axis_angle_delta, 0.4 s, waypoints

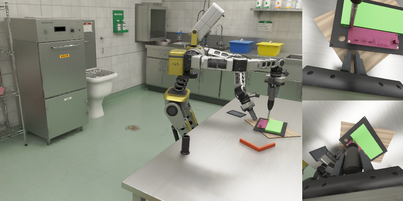R 572 -117 958, 0 0 -100, 74 -67 0, 37. L 491 -111 781, 54 -20 -82, -34 -94 0, 10. Base. Camera 254 -1911 1443, -25 92 -31, 96 27 2

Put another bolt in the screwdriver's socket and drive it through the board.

right position: 0.0 0.0 -0.5; rotation: 0.67 0.74 0.01 0.2; gripper: 2.8
left position: -0.1 0.0 -0.2; rotation: 0.30 0.95 -0.10 0.4; gripper: 1.0
base: 0.0 0.0 0.0
